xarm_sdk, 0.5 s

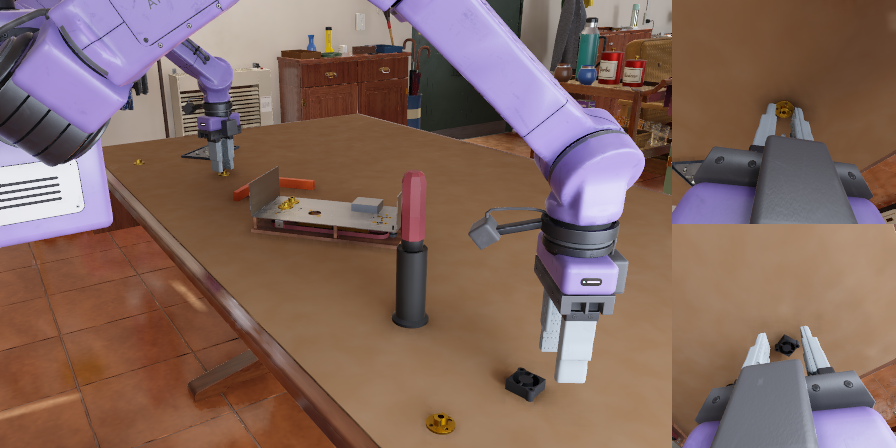R 486 -534 804, 0 0 -100, -56 -83 0, 46. L 504 480 783, 0 0 -100, -94 -35 0, 24. Base. Camera 10 -875 1155, 48 80 -35, 85 -52 -2
right.set_servo_cartesian([485.9, -533.6, 804.3, -180.0, -0.2, -34.2])
right.set_gripper_position(419)
left.set_servo_cartesian([503.9, 479.9, 783.2, -179.9, 0.0, -69.7])
left.set_gripper_position(215)
base.move(0.0, 0.0, 0.0)

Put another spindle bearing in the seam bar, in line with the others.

right.set_servo_cartesian([485.9, -533.7, 804.2, -180.0, -0.2, -34.2])
left.set_servo_cartesian([503.9, 479.8, 777.9, -179.9, 0.0, -69.9])
